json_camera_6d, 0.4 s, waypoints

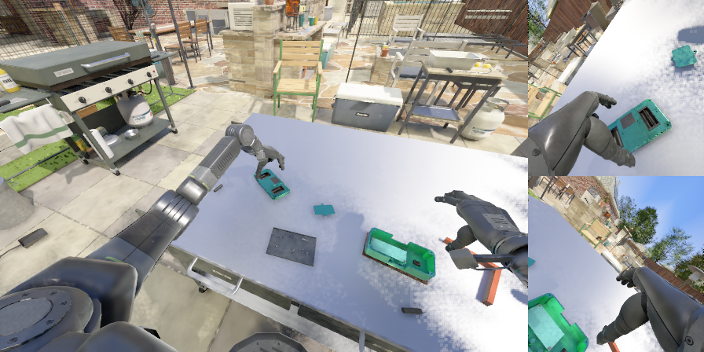R 442 113 472, 19 34 92, 13 -94 32, 96, tips 15 -13 123, 21 105 124, 4 106 125, -13 107 122, -28 105 102. L 23 -17 781, 2 72 69, -86 36 -36, 96, tips 16 11 123, 23 -105 125, 6 -105 125, -10 -40 66, -21 -39 59. Base. Head 22 40. Camera 603, -2 -73 -69
{"right": {"position": [0.442, 0.113, 0.472], "rotation": [-0.973, -0.052, 0.226, 0.125, -0.937, 0.325], "gripper": 0.096, "thumb": [0.015, -0.013, 0.123], "index": [0.021, 0.105, 0.124], "middle": [0.004, 0.106, 0.125], "ring": [-0.013, 0.107, 0.122], "little": [-0.028, 0.105, 0.102]}, "left": {"position": [0.023, -0.017, 0.781], "rotation": [0.513, 0.585, -0.628, -0.858, 0.363, -0.362], "gripper": 0.096, "thumb": [0.016, 0.011, 0.123], "index": [0.023, -0.105, 0.125], "middle": [0.006, -0.105, 0.125], "ring": [-0.010, -0.040, 0.066], "little": [-0.021, -0.039, 0.059]}, "base": [0.000, 0.000, 0.000], "head": [0.384, 0.702]}

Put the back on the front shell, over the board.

{"right": {"position": [0.442, 0.113, 0.472], "rotation": [-0.973, -0.050, 0.225, 0.124, -0.938, 0.325], "gripper": 0.096, "thumb": [0.015, -0.012, 0.122], "index": [0.021, 0.105, 0.124], "middle": [0.004, 0.106, 0.125], "ring": [-0.012, 0.107, 0.122], "little": [-0.028, 0.104, 0.102]}, "left": {"position": [0.030, 0.027, 0.823], "rotation": [0.528, 0.578, -0.622, -0.849, 0.373, -0.374], "gripper": 0.096, "thumb": [0.016, 0.012, 0.124], "index": [0.023, -0.106, 0.125], "middle": [0.006, -0.105, 0.125], "ring": [-0.010, -0.040, 0.066], "little": [-0.021, -0.039, 0.060]}, "base": [0.000, 0.000, 0.000], "head": [0.383, 0.702]}
